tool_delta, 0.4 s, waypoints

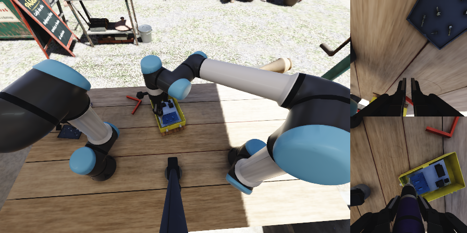R -86 592 393, 0 100 0, 9 0 100, 45. L -582 757 380, 47 88 6, -52 22 82, 10. Camera 847, 0 87 50, 100 0 0

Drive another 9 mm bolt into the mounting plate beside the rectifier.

R498500524500500500490 L586536465473528453500
